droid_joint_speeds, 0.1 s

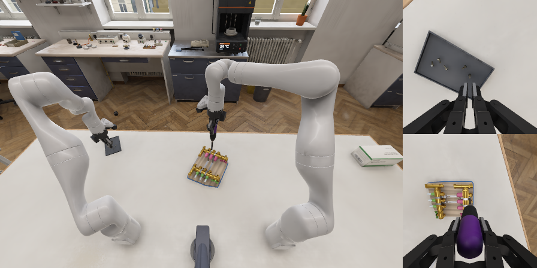R joints 12 36 -39 74 22 77 15, 495 -46 249, 0 0 -100, 91 -42 0, 35. L joints -32 46 -1 86 1 47 62, 520 606 56, 0 0 -100, -53 -85 0, 7. Camera -81 2 826, 68 2 -73, 3 -100 0

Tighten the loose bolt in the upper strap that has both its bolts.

[0.00, 0.03, 0.02, 0.12, 0.02, -0.14, -0.03, 1.00, 0.00, 0.00, 0.00, 0.00, 0.00, 0.00, 0.00, 0.90]
